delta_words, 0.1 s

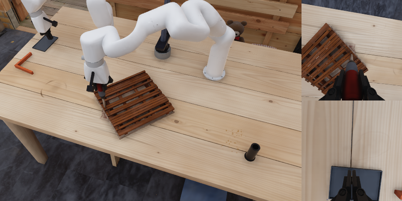R -645 1063 1368, 22 97 -9, -29 -2 -96, 2. L -239 919 816, -1 100 -1, -98 -1 18, 32. Camera 1122, -1 78 62, 100 1 0

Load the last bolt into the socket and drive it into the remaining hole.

R left 1 up 8 near 35 tipnear 3 ccw 13 tipright 3 close 2 L down 7 tipaway 0 close 32
